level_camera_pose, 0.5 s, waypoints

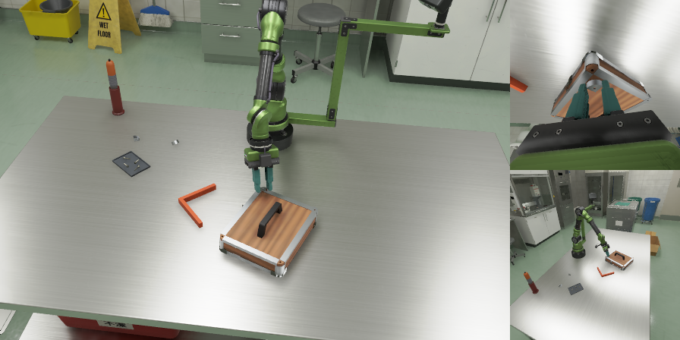R 54 1007 1129, 8 94 -34, 96 2 29, 27. Camera 1092, 2 64 77, 100 -3 0
R514752532508594466596502529027

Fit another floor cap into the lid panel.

R513752535508594466596502529021
